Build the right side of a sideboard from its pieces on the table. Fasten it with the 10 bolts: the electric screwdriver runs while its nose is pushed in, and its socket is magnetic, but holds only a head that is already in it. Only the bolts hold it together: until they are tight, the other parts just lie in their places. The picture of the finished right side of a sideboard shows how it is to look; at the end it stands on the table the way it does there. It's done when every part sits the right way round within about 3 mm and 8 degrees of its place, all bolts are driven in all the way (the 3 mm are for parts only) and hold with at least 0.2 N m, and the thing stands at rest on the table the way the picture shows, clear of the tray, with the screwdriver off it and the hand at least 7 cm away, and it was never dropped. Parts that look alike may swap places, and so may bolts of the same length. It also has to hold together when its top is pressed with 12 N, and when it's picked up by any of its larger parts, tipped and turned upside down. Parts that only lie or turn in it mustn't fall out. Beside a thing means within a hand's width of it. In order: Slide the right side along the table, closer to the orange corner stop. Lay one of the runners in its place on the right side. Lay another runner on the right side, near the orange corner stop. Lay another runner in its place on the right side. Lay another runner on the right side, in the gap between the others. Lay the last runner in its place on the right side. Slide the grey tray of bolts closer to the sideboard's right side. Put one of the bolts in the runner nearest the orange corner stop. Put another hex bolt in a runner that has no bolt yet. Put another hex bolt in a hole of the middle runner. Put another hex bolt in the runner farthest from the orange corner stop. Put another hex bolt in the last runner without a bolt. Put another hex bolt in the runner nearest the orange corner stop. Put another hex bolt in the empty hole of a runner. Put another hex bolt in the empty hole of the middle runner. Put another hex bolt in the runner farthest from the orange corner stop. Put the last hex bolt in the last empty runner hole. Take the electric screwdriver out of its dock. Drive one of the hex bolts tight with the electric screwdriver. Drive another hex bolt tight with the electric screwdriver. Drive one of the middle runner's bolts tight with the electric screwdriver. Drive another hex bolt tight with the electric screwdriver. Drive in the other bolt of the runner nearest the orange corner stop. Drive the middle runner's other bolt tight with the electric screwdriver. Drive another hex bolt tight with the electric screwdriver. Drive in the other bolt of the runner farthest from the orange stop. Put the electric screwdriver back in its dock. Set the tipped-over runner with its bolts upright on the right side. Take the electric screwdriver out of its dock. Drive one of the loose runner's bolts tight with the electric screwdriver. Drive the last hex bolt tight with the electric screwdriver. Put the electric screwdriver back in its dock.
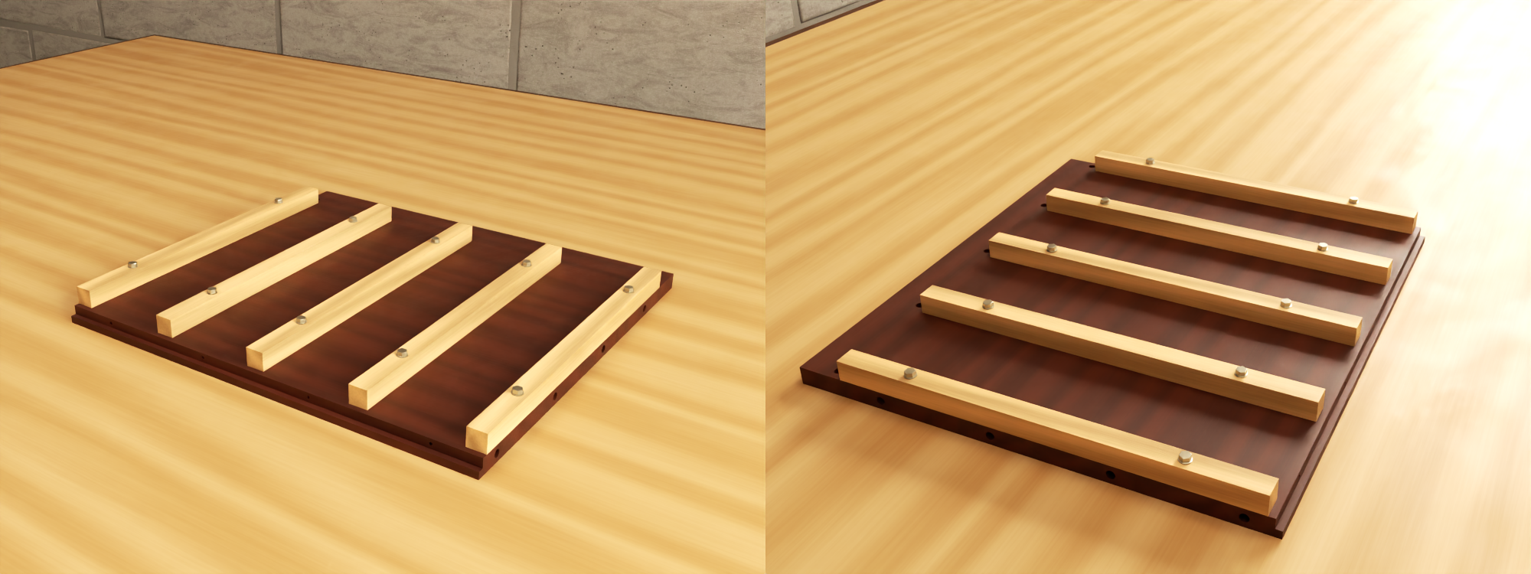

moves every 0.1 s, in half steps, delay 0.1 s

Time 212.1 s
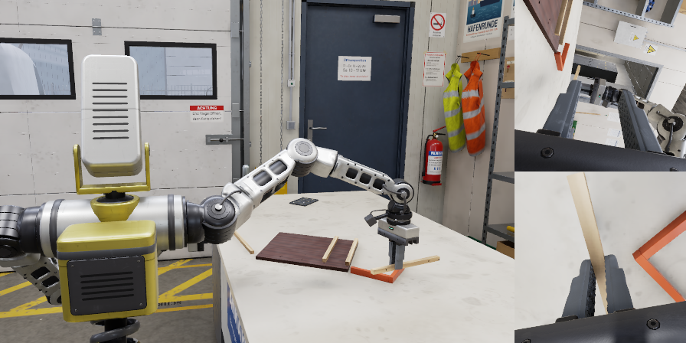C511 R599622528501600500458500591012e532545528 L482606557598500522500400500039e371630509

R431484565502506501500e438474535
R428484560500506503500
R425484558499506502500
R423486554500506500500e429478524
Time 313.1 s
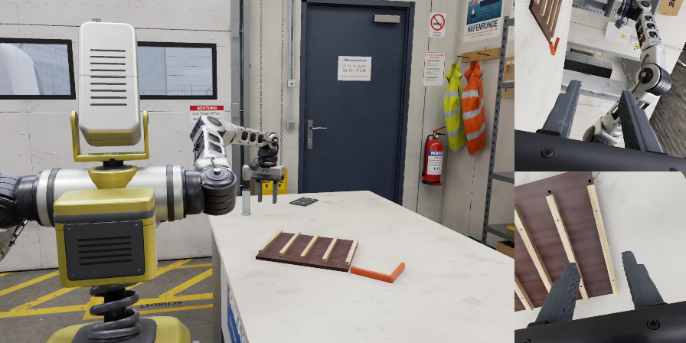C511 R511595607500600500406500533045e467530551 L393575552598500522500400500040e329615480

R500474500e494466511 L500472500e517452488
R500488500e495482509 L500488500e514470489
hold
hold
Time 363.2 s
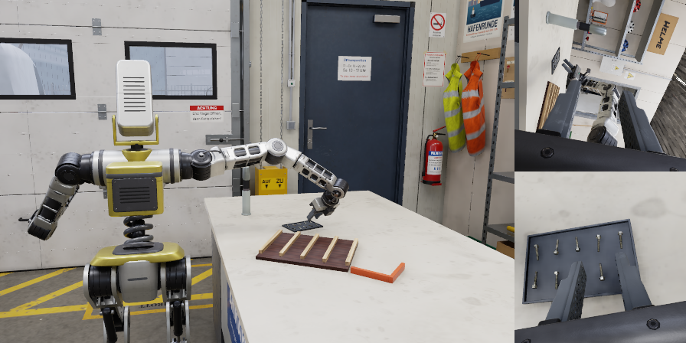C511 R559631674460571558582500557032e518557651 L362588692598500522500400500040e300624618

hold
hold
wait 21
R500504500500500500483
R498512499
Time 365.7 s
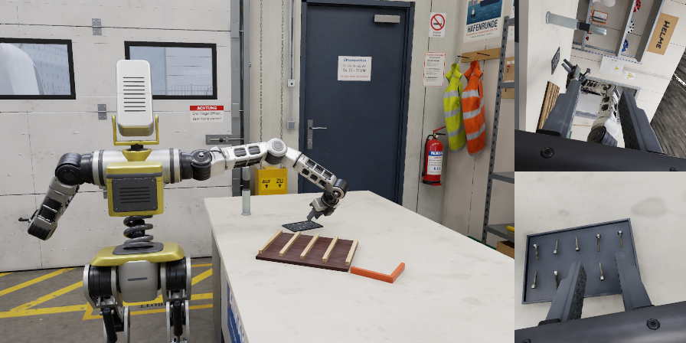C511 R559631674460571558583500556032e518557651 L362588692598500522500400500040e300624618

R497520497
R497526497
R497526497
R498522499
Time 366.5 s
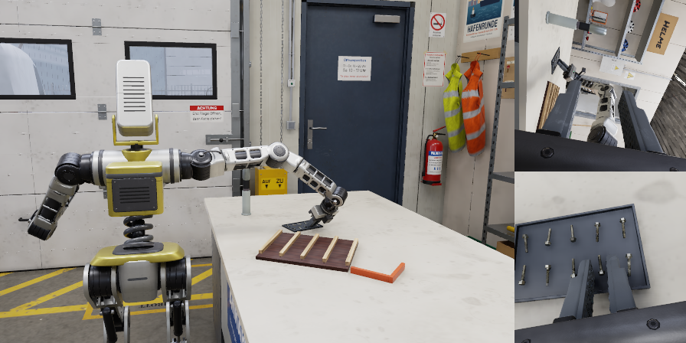C511 R558638674460570559582500557015e520560649 L362588692598500522500400500040e300624618

hold
R500506500500500500485
hold
hold
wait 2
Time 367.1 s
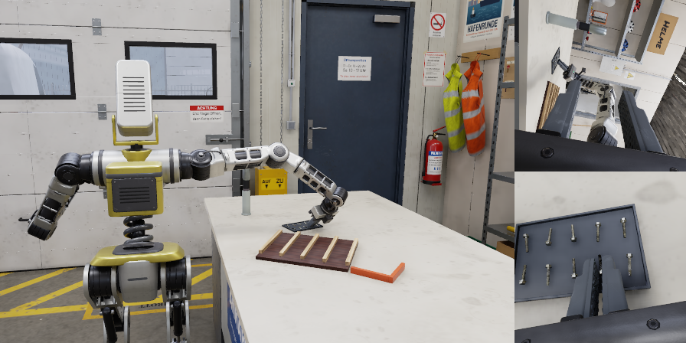C511 R558638674460570559582500557006e520560648 L362588692598500522500400500040e300624618

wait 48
R500500500
R501492498
R501478498498500499500
R501468493497500497500e493476512
R504462480491500495500
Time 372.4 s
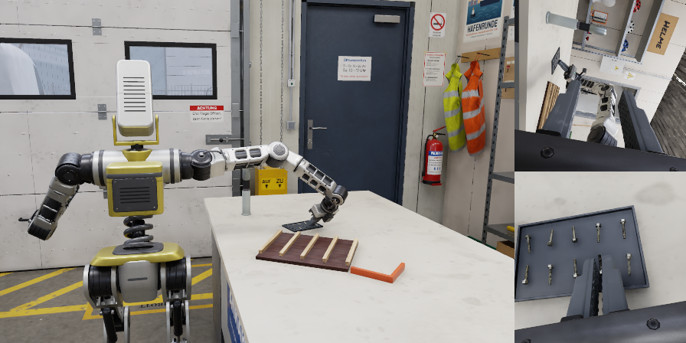C511 R558636674460571558582500557006e519559650 L362588692598500522500400500040e300624618

R508460465486498491500
R512464448481496485500
R515470430478496482500
R516474423475496480500
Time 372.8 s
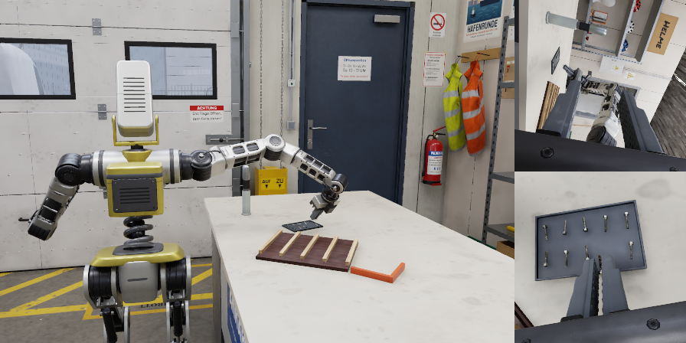C511 R560628666465579550582499558006e516552655 L362588692598500522500400500040e300625619

R517476419471496479500
R516478417471496479500
R516480417471498479500
R517482416471498479500
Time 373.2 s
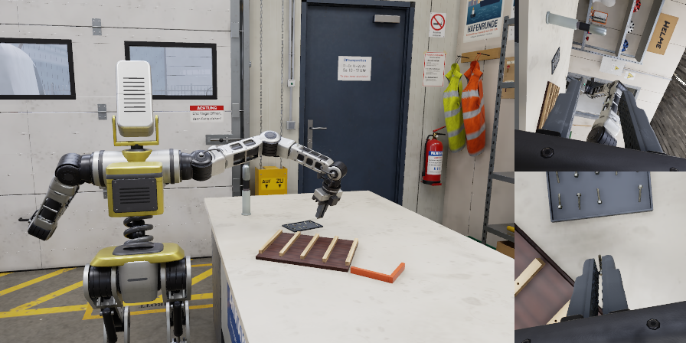C511 R563622648478592532580498560006e513550659 L362588692598500522500400500040e300625618

R518484417472496477500
R518488417472496477500e494498511
R518490417471496479500
R517494416471496479500
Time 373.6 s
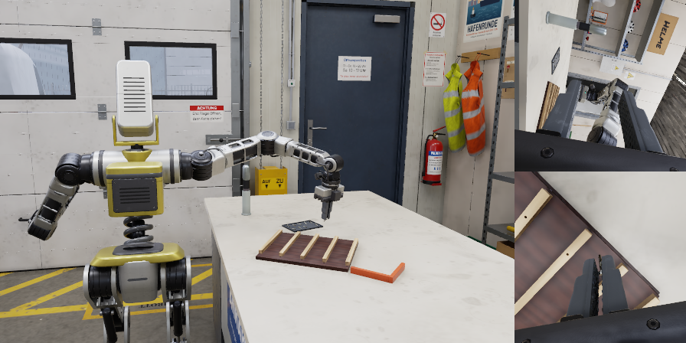C511 R567618629494599511578498562006e511549662 L362588692598500522500400500040e300624618

R517498416472498477500
R520502415470498476500
R521504417469496478500
R520506418471496479500
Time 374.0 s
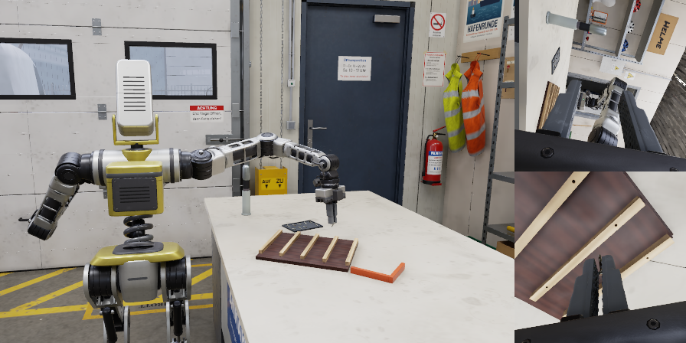C511 R571618610511599489577499564006e511552663 L362588692598500522500400500040e300624618

R518508417472498477500
R518510417472498477500
R519512420472496477500
R514518429475496480500
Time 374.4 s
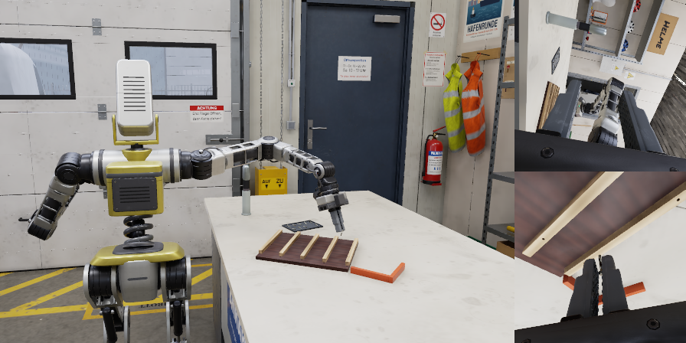C511 R575619592527591468575501566006e513555662 L362588692598500522500400500040e300624618

R509522441480498484500
R508526458484498487500
R506528474491500492500
R502524488495500496500
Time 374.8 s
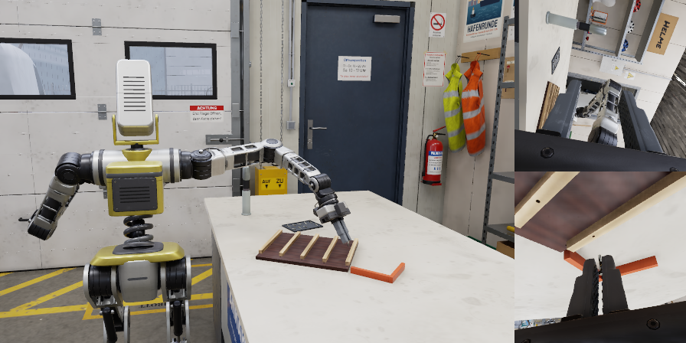C511 R578623579538581456574502568006e515557658 L362588692598500522500400500040e300624618

R500520497
hold
hold
hold
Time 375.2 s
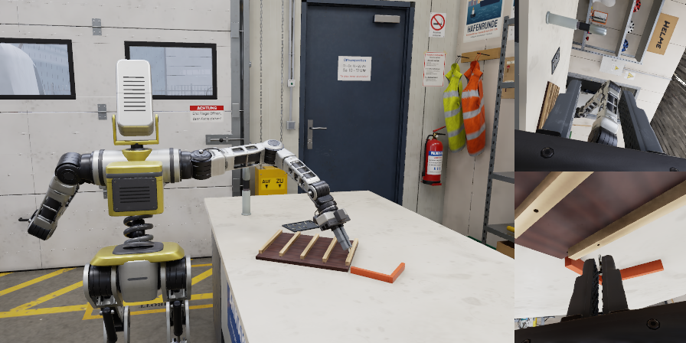C511 R578628577541579453574502568006e516558656 L362588692598500522500400500040e300624618

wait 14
R500502500
R500504500
R500504500
R500506500
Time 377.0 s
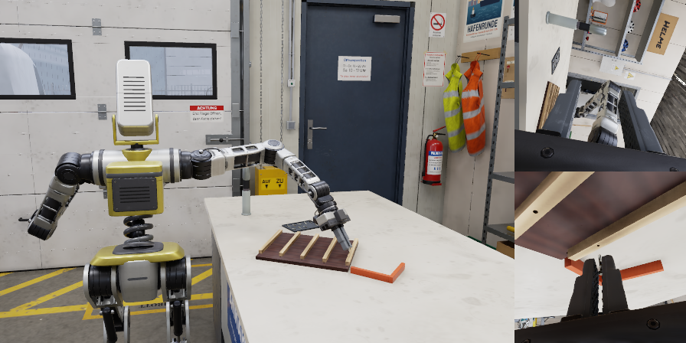C511 R578628577540579453574502568006e516558656 L362588692598500522500400500040e300624618

R500510500
R500510500
R500508500
R500506500
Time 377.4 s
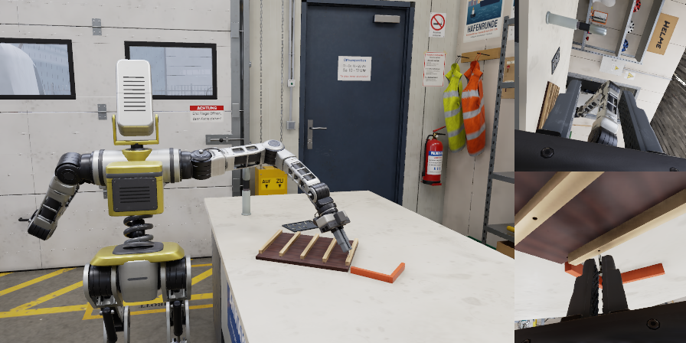C511 R578630577540579453574502568006e516558656 L362588692598500522500400500040e300624618

R500506500
R500504500
R500504500
hold
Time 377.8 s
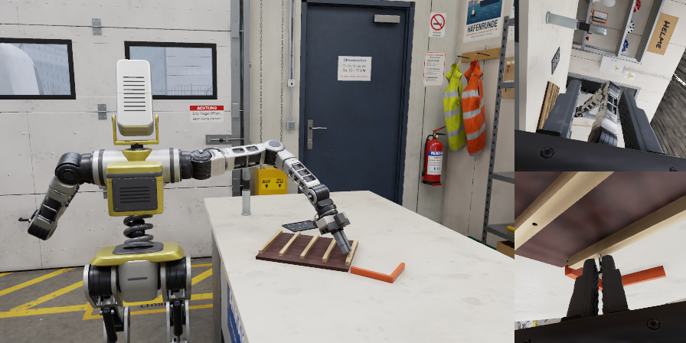C511 R578631577540579453573502568006e517559655 L362588692598500522500400500040e300624618

R500504500
hold
R500502500
R500502500
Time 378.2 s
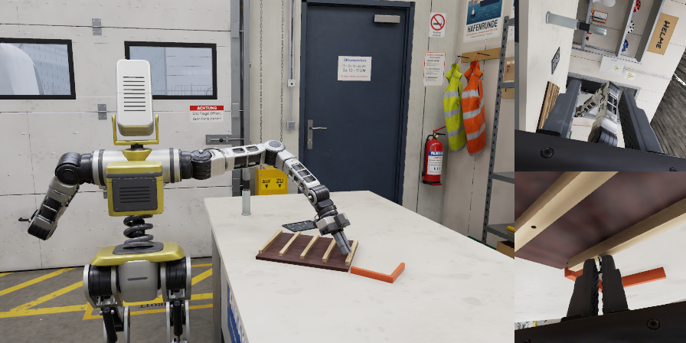C511 R578632577540579453573502568006e517559655 L362588692598500522500400500040e300624618

R500504500
hold
hold
hold
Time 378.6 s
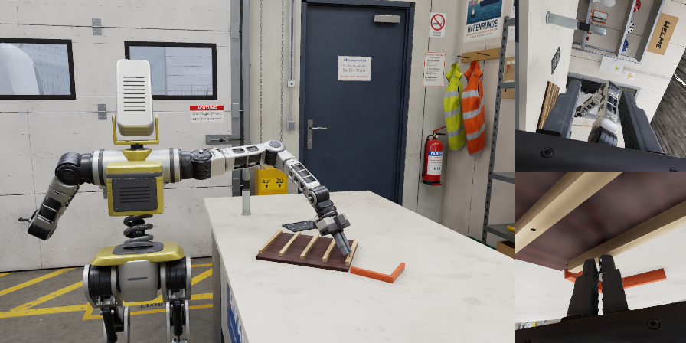C511 R578633577540579453573502568006e517559655 L362588692598500522500400500040e300624618

hold
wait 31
R500502500500500500514
R500502500500500500507
hold
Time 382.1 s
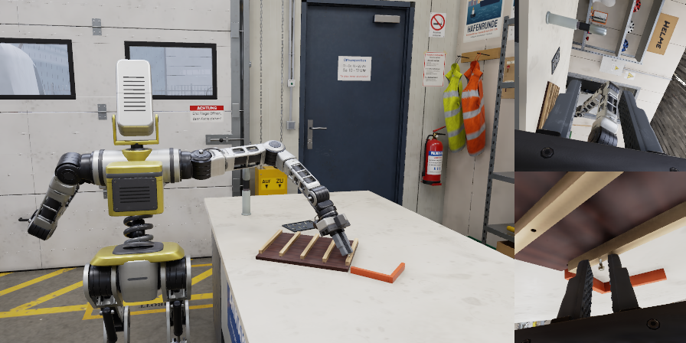C511 R578633576540579453573502568019e517559655 L362588692598500522500400500040e300624618

hold
hold
hold
R500496500
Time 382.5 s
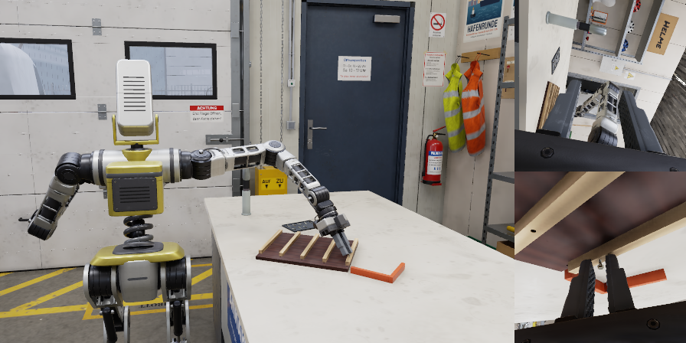C511 R578633577541579453573502568013e517559655 L362588692598500522500400500040e300624618

R500492500
R499482502
R499470502
R497460510503500503500e493486512
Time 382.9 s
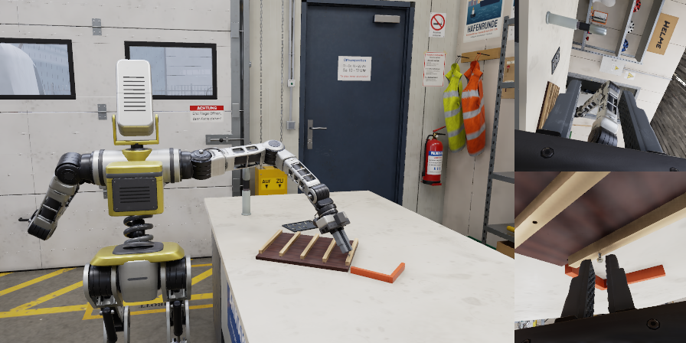C511 R578630577540579453574502568013e517558656 L362588692598500522500400500040e300624618

R494456523508500506500
R489460542514502511505
R482468560520502516500
R477474576525502520500
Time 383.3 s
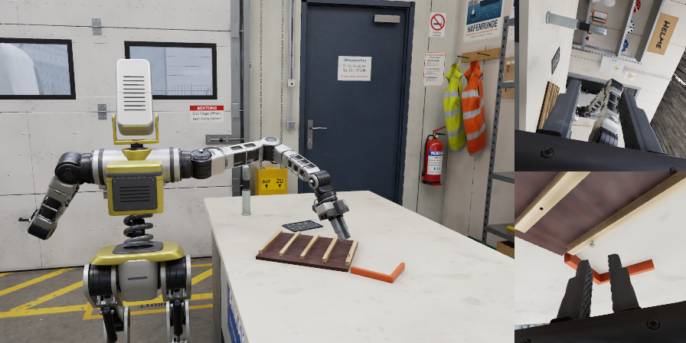C511 R576621584535585460574501567018e514555660 L362588692598500522500400500040e301624618

R475480585525502523500
R474484589527502524505
R474486589530504524500
R473488591530504524500
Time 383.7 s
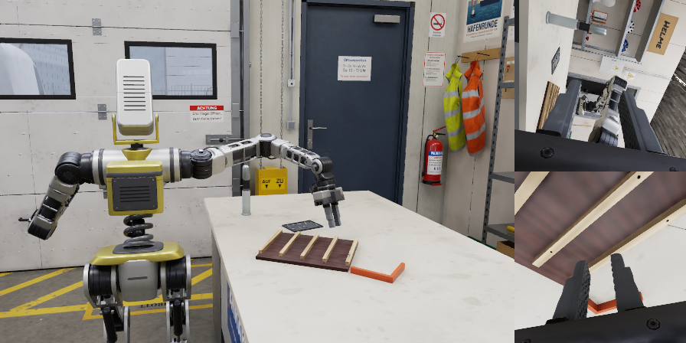C511 R570616603519595477575501566023e510552665 L362588692598500522500400500040e301624618

R473492594530502524500
R474494592530502524500
R473498591530502524500e493478499
R471502590530502524504
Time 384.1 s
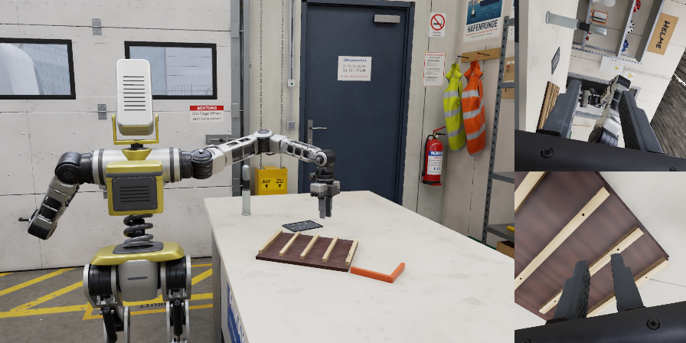C511 R564614623501600499576500564023e507549667 L362588692598500522500400500040e301624618

R473504591530502524500
R473506591531502522500
R473510591529504521500
R473512591528504523500
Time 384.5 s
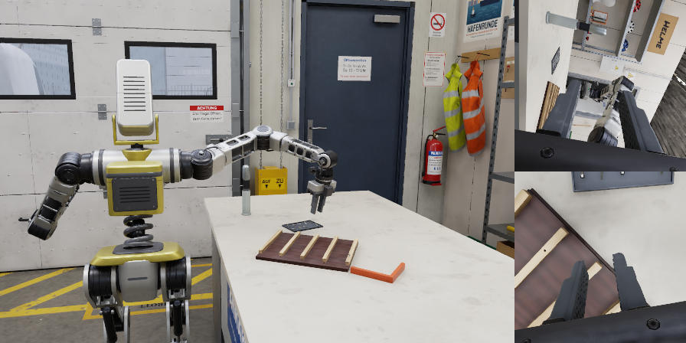C511 R558615643484596521578499563027e506545667 L362588692598500522500400500040e300624618

R473516591530502524500
R473518591530502524505e510494485
R473520591528502523500
R475524585526502521500
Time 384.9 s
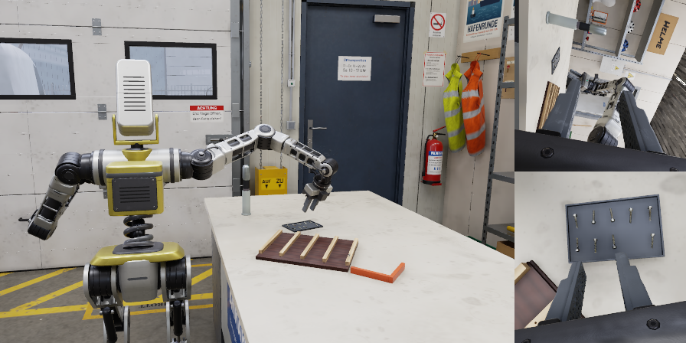C511 R553618661470587539579500561032e507544665 L362588692598500522500400500040e300624618

R481530575523502519500
R486534556519502515500
R489534535514502509500
R495530519507502503500
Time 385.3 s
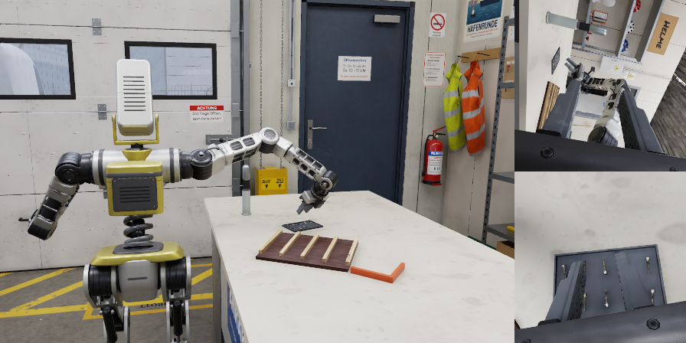C511 R548626679458572555580501560032e511547662 L362588692598500522500400500040e300624618

R498524506
R499516502
R500506500500500500500
hold
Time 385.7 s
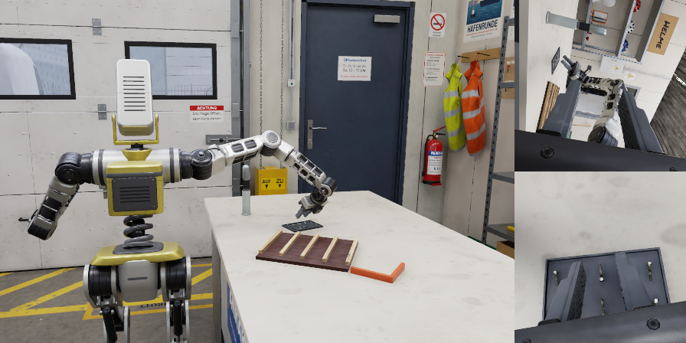C511 R547630680458571557580500560032e512550661 L362588692598500522500400500040e300624618

hold
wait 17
R500504500500500500483
R498512499
R497518497
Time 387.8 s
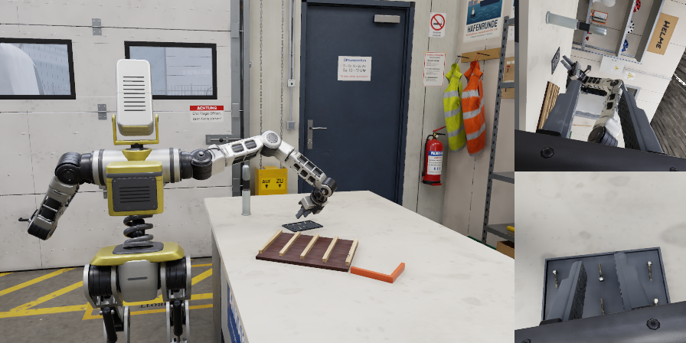C511 R547631680458571557580500560016e513550660 L362588692598500522500400500040e300624618

R498524496
R498528496
R497526497500502500500
R497518500
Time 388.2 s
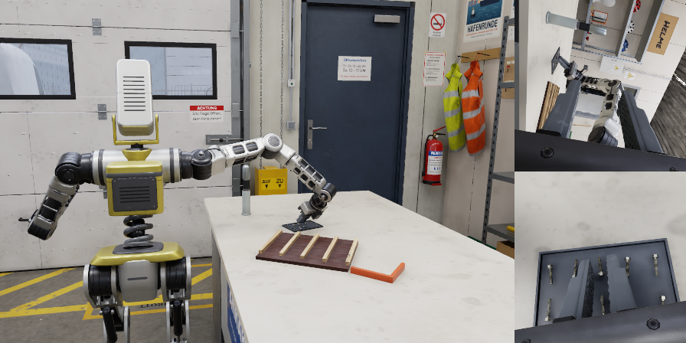C511 R547636680458571557580500560015e514552659 L362588692598500522500400500040e300624618

R498512499
hold
hold
R501504498500500500485
hold
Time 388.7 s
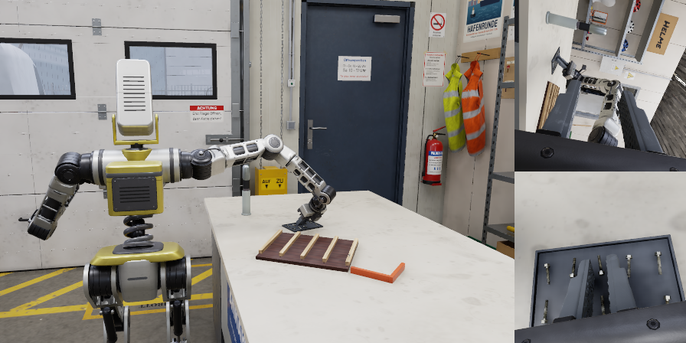C511 R546638680458570557581500559015e515554658 L362588692598500522500400500040e300624618

hold
hold
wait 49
R500500500
R500494500
